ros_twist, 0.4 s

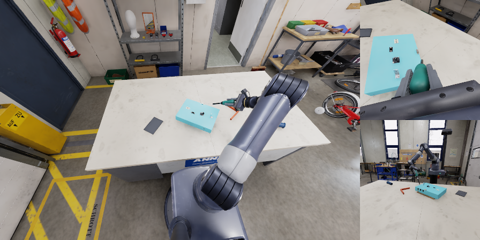R 590 -261 217, 63 53 -57, 76 -56 33, 31. Base. Head -6 54. Camera 14 144 843, 58 -6 -81, -10 -99 0

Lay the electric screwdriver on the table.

twist: {linear: {x: -0.045, y: -0.130, z: -0.040}, angular: {x: 0.31, y: -0.02, z: -0.79}}
gripper: {position: 0.000}
cmd_vel: {linear: {x: 0.000, y: 0.000}, angular: {z: 0.000}}
head: {pan: 0.00, tilt: 0.00}
